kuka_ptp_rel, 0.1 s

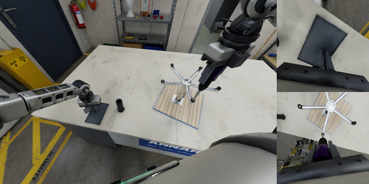R joints 118 88 -99 131 -77 104 45, 286 -338 334, 0 -1 -100, 0 -100 1, 37. L joints 71 21 -106 64 -98 62 -145, 503 138 15, 0 0 -100, 22 98 0, 8. Torso joints 464. Base. Head -18 50. Camera 112 -23 573, 61 -20 -77, -31 -95 0

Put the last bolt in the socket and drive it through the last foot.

R: GRIP(26.8)
L: GRIP(9.1)
